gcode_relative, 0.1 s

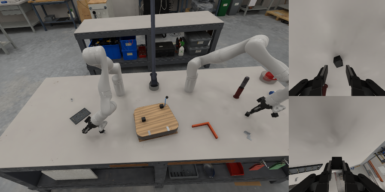R 492 -528 65, 2 -71 -71, 94 -23 25, 23. L 408 721 80, -24 -8 -97, 32 -95 0, 46. Camera 1043 -77 929, -71 -2 -71, 2 100 -5

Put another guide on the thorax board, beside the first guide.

T1 G91 G1 X-5.3 Y15.1 Z2.5 A0.2 B-4.1 C-3.9 S15.3
T2 G91 G1 X-0.1 Y0.1 Z0.0
